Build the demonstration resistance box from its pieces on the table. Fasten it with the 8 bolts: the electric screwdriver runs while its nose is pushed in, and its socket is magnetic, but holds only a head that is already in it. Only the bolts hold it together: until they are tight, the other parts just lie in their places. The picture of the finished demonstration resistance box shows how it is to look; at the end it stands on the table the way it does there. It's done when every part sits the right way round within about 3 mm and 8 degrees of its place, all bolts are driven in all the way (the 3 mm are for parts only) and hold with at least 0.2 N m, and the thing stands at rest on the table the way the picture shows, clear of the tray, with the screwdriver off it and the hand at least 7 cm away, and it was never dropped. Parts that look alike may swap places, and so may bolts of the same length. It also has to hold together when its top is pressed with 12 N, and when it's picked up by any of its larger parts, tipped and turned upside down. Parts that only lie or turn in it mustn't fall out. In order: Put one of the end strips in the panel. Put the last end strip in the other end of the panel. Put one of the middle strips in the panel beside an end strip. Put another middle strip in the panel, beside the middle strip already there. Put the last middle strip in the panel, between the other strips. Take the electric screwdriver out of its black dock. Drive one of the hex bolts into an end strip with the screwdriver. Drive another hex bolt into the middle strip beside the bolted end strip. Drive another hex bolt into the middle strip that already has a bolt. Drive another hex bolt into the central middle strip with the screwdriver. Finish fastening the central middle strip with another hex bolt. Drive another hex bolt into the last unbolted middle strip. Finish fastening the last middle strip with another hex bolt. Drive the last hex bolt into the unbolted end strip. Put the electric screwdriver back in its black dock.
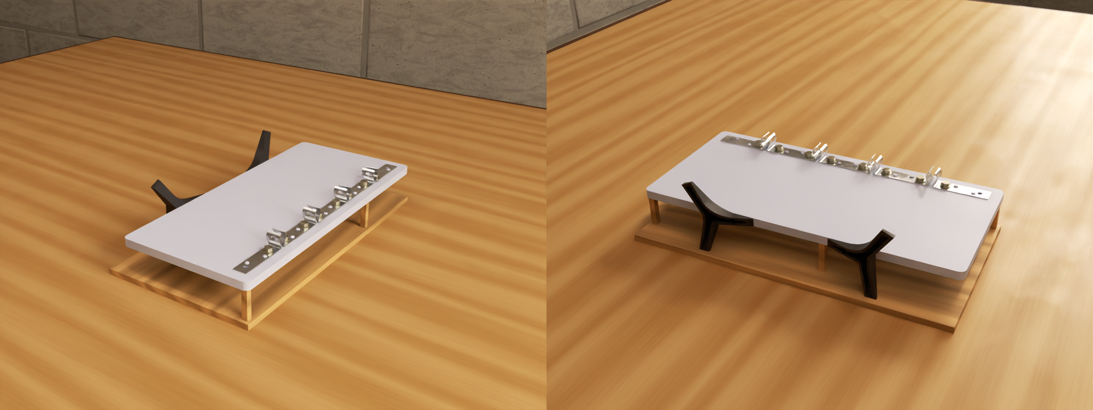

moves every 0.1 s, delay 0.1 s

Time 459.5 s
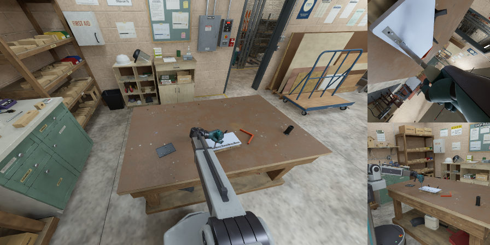C542 R574675391581510442555520581000t536565602i519531573m505528574r492526568l480527569e522654374

R502500501
R502500502
R501500503i501499494
hold
R499499502
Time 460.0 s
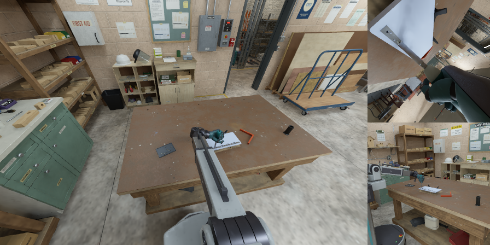C542 R574676392581511442555520581000t536565602i519531573m505528574r492526568l480527569e522654375

R498499501t498504498r500500491
R498500500
R499500498
R500500498
R501501499
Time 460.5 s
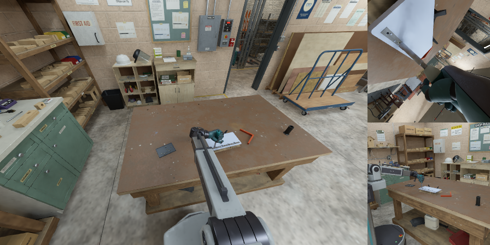C542 R573675391581510442555520581000t536565602i519532573m505528574r492526568l480527569e521654374

R502501501
R502501502
Ri500498494
hold
hold
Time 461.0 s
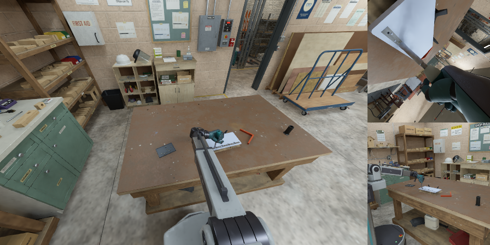C542 R574676391581510442555520581000t536566601i519531574m505528574r492526568l480527569e522655374

hold
hold
Rt498504497r500501492
hold
Ri501499494
Rt498503498
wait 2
R500500500
R501504500
R501506500
R501506501t498503499
R500506501
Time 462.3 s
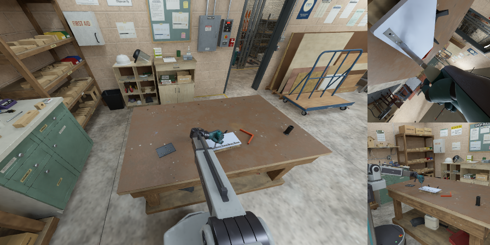C542 R574677391581511442555520581000t536566601i519531574m505528574r492526568l480527569e522656374

R500505501
R500504500
hold
R501503500
hold
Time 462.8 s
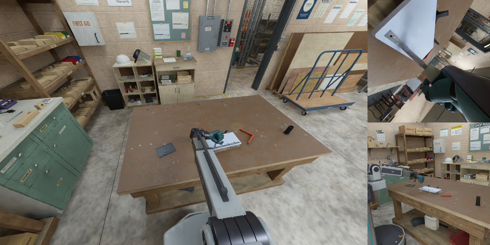C542 R574678391581512442555520581000t535565602i519531574m505528574r492526568l480527569e522656374

R501503501
Rt499503498
R502504502
hold
R501503502
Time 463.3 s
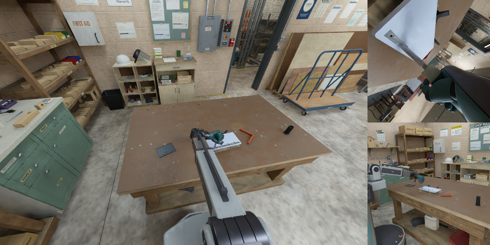C542 R574678391581513443555520581000t536565602i519531574m505528574r492526568l480527569e523656374

R500503502
hold
R500503501
R499503501
hold
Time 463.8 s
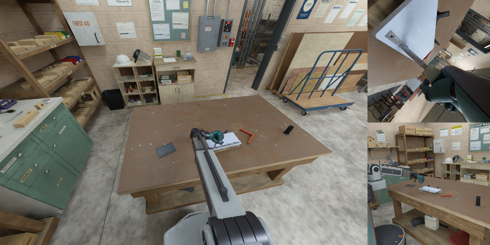C542 R574678391581512443555520581000t536565602i519531574m505528574r492526568l480527569e522656374

R500503500
hold
R501503501
hold
R501504501
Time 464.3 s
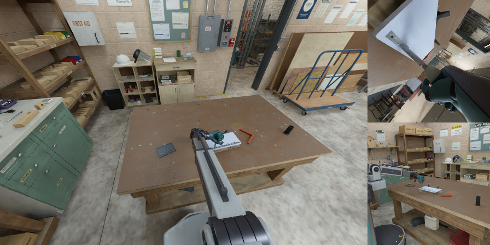C542 R574679391581512442555520581000t536565602i519531574m505528574r492526568l480527569e522656374

hold
Ri502499493
hold
hold
Rr501500492
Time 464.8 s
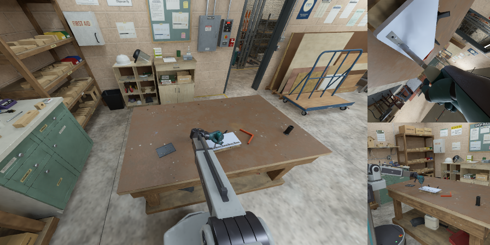C542 R574679391581512443555520581000t536565602i520532574m505528574r492526568l480527568e522657374

Rt498504498i501499493
hold
hold
hold
hold
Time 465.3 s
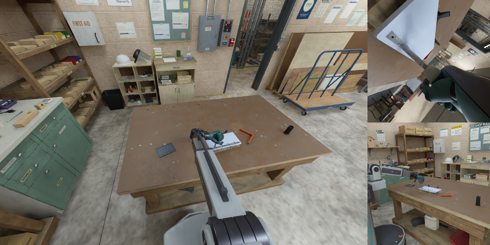C542 R574679391581512443555520581000t536565602i519532574m505528574r492526568l480527568e522657374

Rl502500482
Ri500499493r500500491
hold
hold
hold
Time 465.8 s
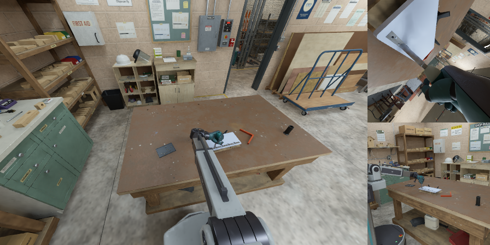C542 R574679391581512443555520581000t536565602i519532573m505528574r492526568l480527568e522657374

Rl503500482
Ri501498493
hold
hold
hold
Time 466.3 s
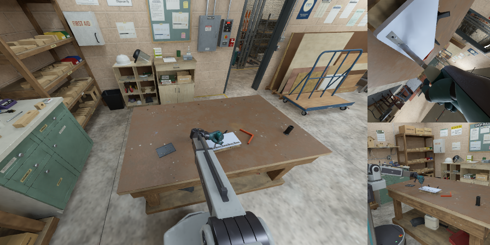C542 R574679391581512443555520581000t536565602i519531573m505528574r492526568l480527568e522657374

hold
hold
hold
hold
hold
